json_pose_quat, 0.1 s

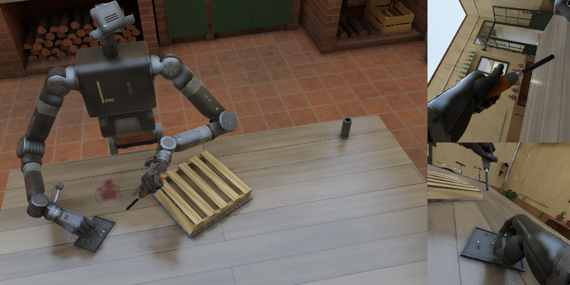R 442 -179 29, 0 50 -87, 62 68 39, 0, tips 18 41 106, 19 53 108, 7 45 63, -10 43 56, -22 42 51. L 494 91 201, 84 10 -53, -44 69 -57, 0, tips 65 -96 78, 21 -31 74, 6 -28 62, -11 -27 57, -28 -40 70. Base. Camera 1534 163 1415, -72 10 -68, 18 98 -4
{"right": {"position": [0.442, -0.179, 0.029], "rotation": [0.082, -0.315, -0.914, -0.243], "gripper": 0.000, "thumb": [0.018, 0.041, 0.106], "index": [0.019, 0.053, 0.108], "middle": [0.007, 0.045, 0.063], "ring": [-0.010, 0.043, 0.056], "little": [-0.022, 0.042, 0.051]}, "left": {"position": [0.494, 0.091, 0.201], "rotation": [0.460, -0.362, 0.797, -0.149], "gripper": 0.000, "thumb": [0.065, -0.096, 0.078], "index": [0.021, -0.031, 0.074], "middle": [0.006, -0.028, 0.062], "ring": [-0.011, -0.027, 0.057], "little": [-0.028, -0.040, 0.070]}, "base": [0.000, 0.000, 0.000]}

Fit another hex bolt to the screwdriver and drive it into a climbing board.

{"right": {"position": [0.439, -0.182, 0.029], "rotation": [0.037, -0.187, -0.962, -0.194], "thumb": [0.019, 0.046, 0.103], "index": [0.020, 0.048, 0.105]}, "left": {"position": [0.494, 0.090, 0.201], "rotation": [0.458, -0.363, 0.797, -0.149], "thumb": [0.064, -0.095, 0.080], "index": [0.021, -0.030, 0.070], "middle": [0.006, -0.031, 0.059], "ring": [-0.011, -0.029, 0.054], "little": [-0.028, -0.042, 0.069]}}
